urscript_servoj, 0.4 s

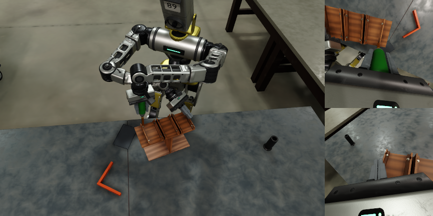R joints 80 13 -95 113 -143 41 51, 361 185 980, 28 81 -52, 94 -33 0, 0. L joints 111 2 -94 61 -73 98 101, 499 -12 1098, 4 4 -100, 67 -75 0, 33. Torso joints 402. Base. Camera 1042 269 1880, -59 -20 -78, -36 93 3
servoj([1.4044, 0.2216, -1.6554, 1.9802, -2.4988, 0.7089, 0.8937]) # right
rq_move(255) # right
servoj([1.9404, 0.0425, -1.6424, 1.0673, -1.2818, 1.7137, 1.7544]) # left
rq_move(179) # left
set_torso([0.402])
set_base([0.000, 0.000, 0.0000])

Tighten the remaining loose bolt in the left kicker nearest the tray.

servoj([1.4051, 0.2171, -1.6649, 1.9716, -2.4862, 0.7130, 0.8909]) # right
rq_move(243) # right
servoj([1.9369, 0.0411, -1.6438, 1.0640, -1.2835, 1.7108, 1.7523]) # left
rq_move(255) # left
set_base([0.000, 0.000, 0.0002])
